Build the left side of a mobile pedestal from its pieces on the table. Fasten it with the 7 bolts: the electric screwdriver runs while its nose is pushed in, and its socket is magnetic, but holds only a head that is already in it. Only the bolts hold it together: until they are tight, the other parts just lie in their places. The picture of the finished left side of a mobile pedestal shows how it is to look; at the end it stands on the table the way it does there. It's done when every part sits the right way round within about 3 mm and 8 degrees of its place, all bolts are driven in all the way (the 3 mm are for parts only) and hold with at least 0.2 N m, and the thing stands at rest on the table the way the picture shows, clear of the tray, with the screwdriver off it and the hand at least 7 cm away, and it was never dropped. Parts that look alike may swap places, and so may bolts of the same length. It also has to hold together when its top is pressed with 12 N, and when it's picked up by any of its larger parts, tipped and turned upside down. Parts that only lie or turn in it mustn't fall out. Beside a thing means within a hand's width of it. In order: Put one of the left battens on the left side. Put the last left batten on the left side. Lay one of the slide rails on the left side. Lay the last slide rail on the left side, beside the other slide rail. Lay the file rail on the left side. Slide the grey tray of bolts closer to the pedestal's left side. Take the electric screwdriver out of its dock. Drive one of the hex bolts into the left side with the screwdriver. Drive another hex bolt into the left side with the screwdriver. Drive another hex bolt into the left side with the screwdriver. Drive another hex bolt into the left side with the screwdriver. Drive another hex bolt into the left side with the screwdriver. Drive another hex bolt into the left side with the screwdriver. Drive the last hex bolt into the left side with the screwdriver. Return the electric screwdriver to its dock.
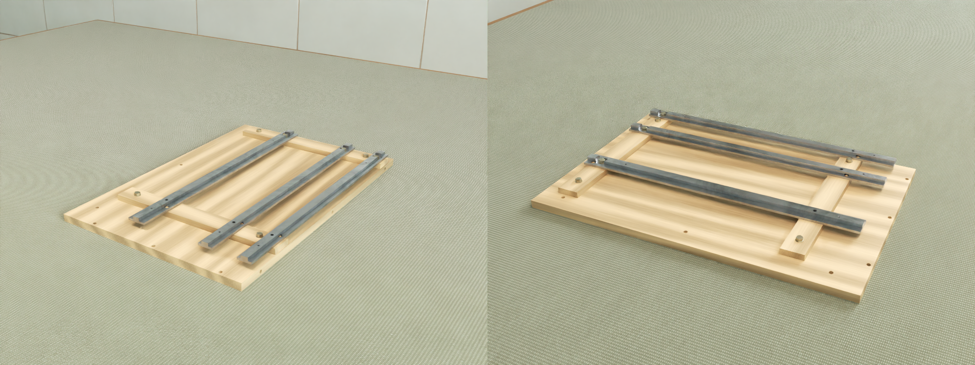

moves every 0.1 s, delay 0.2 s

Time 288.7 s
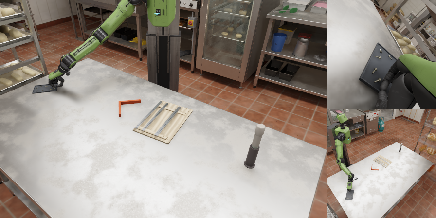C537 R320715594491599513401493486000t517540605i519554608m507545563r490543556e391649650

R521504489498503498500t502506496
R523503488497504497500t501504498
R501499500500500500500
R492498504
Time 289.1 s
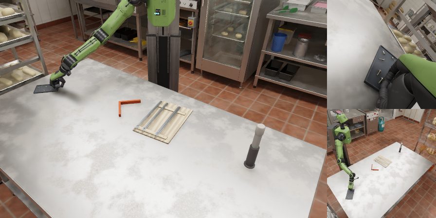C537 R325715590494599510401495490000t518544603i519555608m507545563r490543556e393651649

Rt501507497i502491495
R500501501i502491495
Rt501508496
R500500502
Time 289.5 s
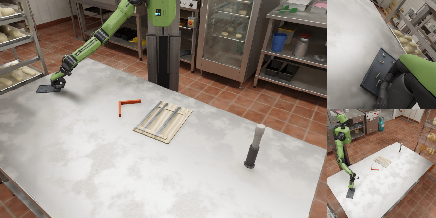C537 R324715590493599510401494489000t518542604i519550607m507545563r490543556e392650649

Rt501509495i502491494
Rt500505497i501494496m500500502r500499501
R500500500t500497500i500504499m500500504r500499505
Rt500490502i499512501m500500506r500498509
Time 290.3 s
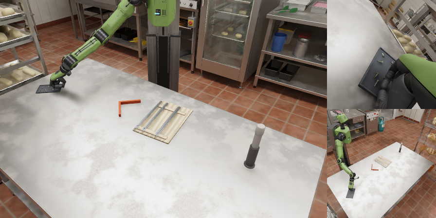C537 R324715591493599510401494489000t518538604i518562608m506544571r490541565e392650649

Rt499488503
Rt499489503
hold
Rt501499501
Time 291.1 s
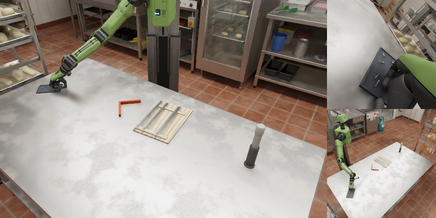C537 R324715590493599510401494489011t518527607i518564608m507543574r490540566e392650649

R499500501t500503499
Rt500503499
R499498500
R500495499t499504499
R500490499501500501500
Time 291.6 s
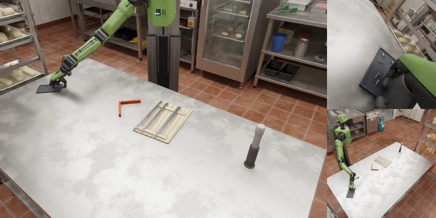C537 R324715590493599510401494489010t518529607i518564608m507543574r490540566e392650649

R499485499501501501500
R500481499501501502500t501500500
R501477498501501502500t500498500
R501477499502501502500
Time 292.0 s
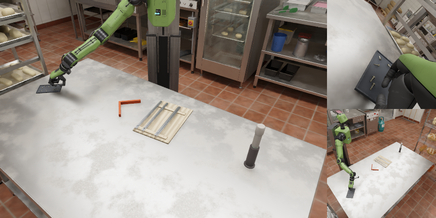C537 R324709590491599512401492490006t517532606i518564608m507543574r490540566e391650651

R501481500
R501487500501500501500
hold
R500499500500500500500
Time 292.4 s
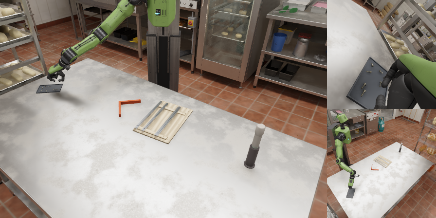C537 R324701590488598514401490490008t517530606i518564608m507543574r490540566e389648652

hold
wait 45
R501499499499500500500
R503499496498500500500
R505500493497499500500
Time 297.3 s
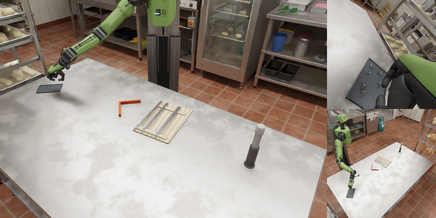C537 R324701590488598514401490491008t517530606i518564608m507543574r490540566e389648652

R506500491496499500500
R507500491496499500500
R507499491495499500500
R505499493
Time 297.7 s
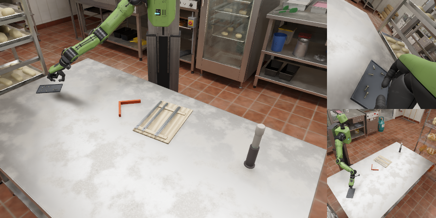C537 R326701587488599509401489490008t517530606i518564608m507543574r490540566e390649652

R502499496498500500500
hold
hold
hold
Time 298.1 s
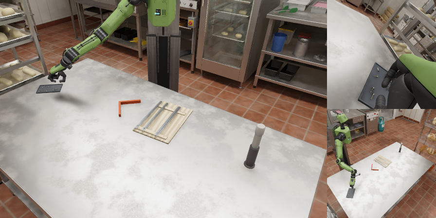C537 R328701584488599505401488490008t517530606i518564608m507543574r490540566e390649652

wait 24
R500501500
R500505502
R499509504501500499500
R499515506502499499500
R498519507502499498500
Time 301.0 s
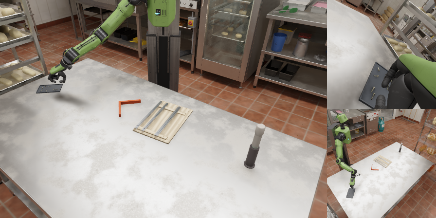C537 R328703585488599505401489490008t517530606i518564608m507543574r490540566e390650652

R499521509
R500520508501499498500
R500517507
R500512505501500499500
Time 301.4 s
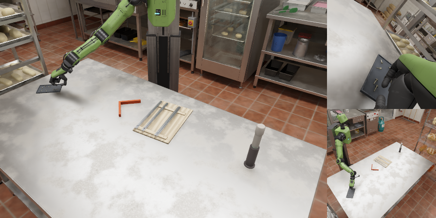C537 R327711588491599508401492489008t517530606i518564608m507543574r490540566e392651652

R500509504501500499500
R501507503
R500504501
R500502500
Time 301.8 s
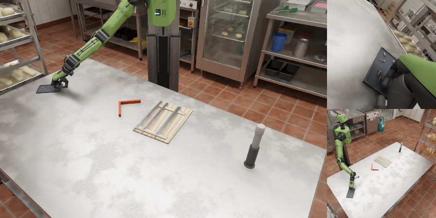C537 R327716590492599509401493488008t517530606i518564608m507543574r490540566e393652652

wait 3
Rt500504501i500496501
hold
Rt500504500i500496500
Rt500503500i500496501
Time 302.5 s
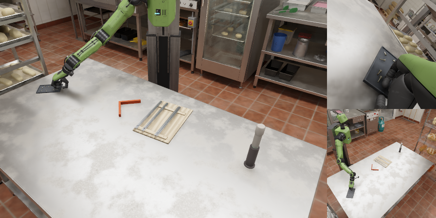C537 R327716590492599508401493488005t517532606i518562607m507543574r490540566e393652652

Ri500496501
Rt500502500i500496501
Rt500502500i500496501
R501502501t500502500i500496501
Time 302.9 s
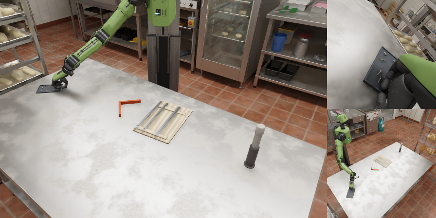C537 R327716590492599508401493488000t517536607i519557607m507543574r490540566e393652652

Rt500503500i500496501
Rt500504500
Rt500504499i500501500
Rt501502498i501498499m500500499
Rt501503497i501496498m500500498r500500498
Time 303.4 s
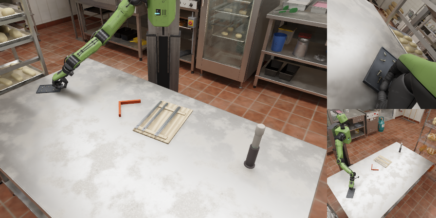C537 R327716590492599508401493488000t517539607i519554608m507543574r490540566e393652652

Rm500500497r500500497
Rm500500497
Rt500504498i500495498m500500497r500501497
Rm500500497
Rt501505497i501494497m500500497r500501498
Rt501506497r500500498
